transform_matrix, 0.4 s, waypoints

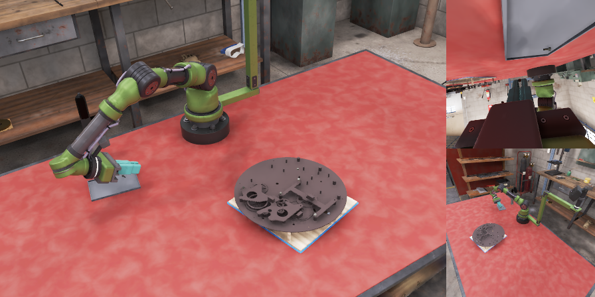R 138 -308 66, -9 87 -48, -99 -10 0, 6. Camera 1238 -580 917, -72 37 -59, 50 86 -6
matrix: 0.050 -0.995 -0.087 0.138 -0.475 -0.100 0.874 -0.308 -0.878 -0.002 -0.478 0.066; gripper: 0.006

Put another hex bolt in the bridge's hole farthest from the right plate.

matrix: 0.297 -0.778 -0.553 0.187 -0.365 -0.628 0.687 -0.244 -0.882 -0.002 -0.470 0.106; gripper: 0.000
